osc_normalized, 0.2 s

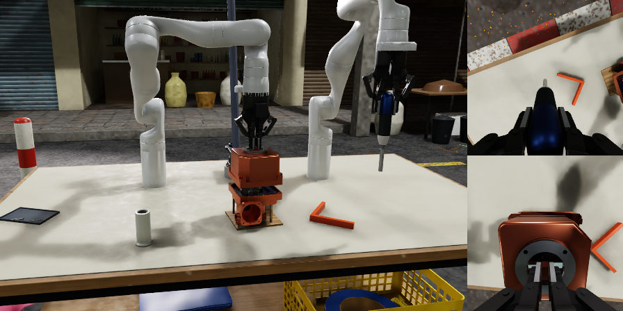R 435 -17 245, -1 0 -100, -11 99 0, 7. L 591 301 368, 0 0 -100, -34 -94 -1, 32. Camera 1592 -265 513, -96 15 -25, 16 99 0

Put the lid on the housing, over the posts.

[-0.008, 0.012, -0.039, -0.014, -0.005, 0.014, 0.99, 0.000, 0.000, 0.000, 0.000, 0.000, 0.000, 0.48]
